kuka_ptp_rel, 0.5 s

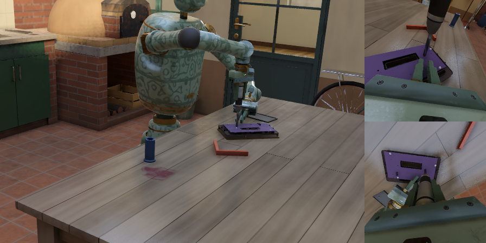R joints 115 30 -109 103 -107 92 -113, 486 -120 185, 0 -1 -100, -41 -91 0, 31. L joints 50 26 -68 93 -101 36 -57, 475 -71 61, 14 -90 -40, -99 -15 0, 12. Torso joints 275. Base. Camera 1324 -1947 692, -50 81 -30, 84 54 5

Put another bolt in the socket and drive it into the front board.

R: PTP_REL {A1 -0.34, A2 -0.03, A3 -0.13, A4 -0.12, A5 -0.20, A6 -0.29, A7 0.08}
R: GRIP(21.3)
